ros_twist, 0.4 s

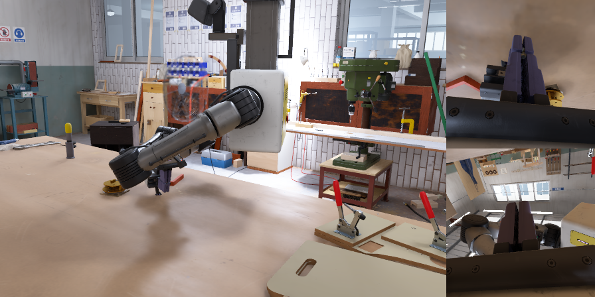R 360 36 69, -69 69 -21, -70 -71 0, 2. L 361 36 105, 10 -10 -99, 70 71 0, 5. Base. Camera -160 1422 557, 20 -95 -22, -98 -21 1

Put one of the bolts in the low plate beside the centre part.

right_twist: {linear: {x: 0.000, y: 0.000, z: 0.000}, angular: {x: 0.00, y: 0.00, z: 0.00}}
right_gripper: {position: 0.016}
left_twist: {linear: {x: 0.000, y: 0.000, z: 0.000}, angular: {x: 0.00, y: 0.00, z: 0.00}}
left_gripper: {position: 0.006}
cmd_vel: {linear: {x: 0.000, y: 0.000}, angular: {z: 0.000}}
